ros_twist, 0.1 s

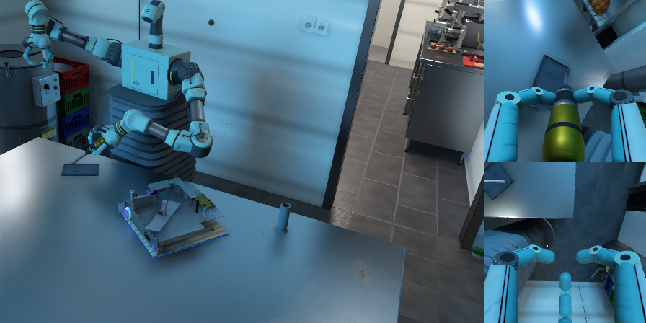R 356 -370 348, 0 0 -100, -34 -94 0, 36, tips 0 -26 133, 23 13 133, -22 13 133. L 449 24 109, 29 -69 -67, -1 -70 72, 28, tips 0 22 133, 17 -13 131, -21 -8 131. Base. Camera 1734 1353 1025, -80 -39 -46, -49 86 11

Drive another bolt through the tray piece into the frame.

right_twist: {linear: {x: -0.002, y: 0.006, z: 0.002}, angular: {x: 0.00, y: 0.00, z: 0.00}}
right_gripper: {position: 0.036}
right_thumb: {thumb_x: 0.000, thumb_y: 0.000, thumb_z: 0.000}
right_index: {index_x: 0.000, index_y: 0.000, index_z: 0.000}
right_middle: {middle_x: 0.000, middle_y: 0.000, middle_z: 0.000}
left_twist: {linear: {x: -0.019, y: 0.041, z: -0.043}, angular: {x: -0.41, y: -0.17, z: 0.07}}
left_gripper: {position: 0.013}
left_thumb: {thumb_x: 0.000, thumb_y: 0.000, thumb_z: 0.000}
left_index: {index_x: 0.000, index_y: 0.000, index_z: 0.000}
left_middle: {middle_x: 0.000, middle_y: 0.000, middle_z: 0.000}
cmd_vel: {linear: {x: 0.000, y: 0.000}, angular: {z: 0.00}}
